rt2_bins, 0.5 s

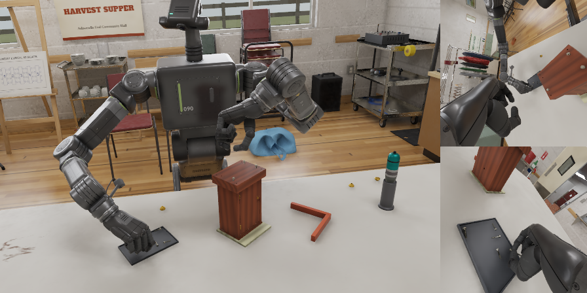R 540 -218 13, 6 11 -99, 48 87 12, 0, tips 18 41 105, 19 53 107, 6 45 63, -10 43 56, -22 42 51. L 561 39 301, 39 -33 -86, 65 76 -1, 3, tips 18 -34 106, 18 -60 108, 6 -44 74, -10 -40 66, -22 -39 60. Base. Camera 1331 -71 654, -91 10 -40, 13 99 -5

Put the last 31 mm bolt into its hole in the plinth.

0 115 122 143 127 130 78 255 128 128 128 128 128 128 128 128 128 128 128 128 128 128 128 128 128 128 128 128 128 249 128 128 128 128 128 128 128 128 128 128 128 128 128 128 128 128 128 128
